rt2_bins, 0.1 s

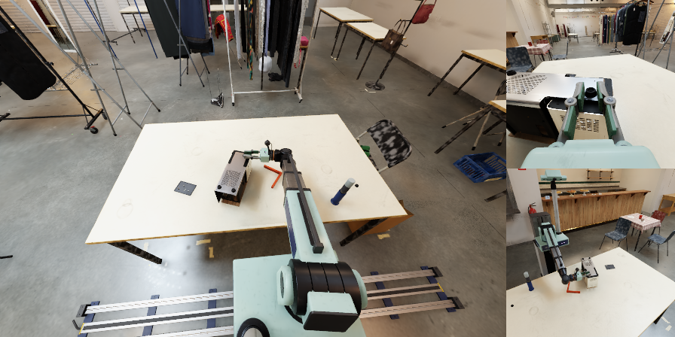R 718 142 934, 17 99 -3, 99 -17 0, 21. Base. Camera 31 163 1658, 62 -5 -78, -9 -100 0

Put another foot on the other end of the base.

0 128 128 128 128 128 128 165 128 128 128
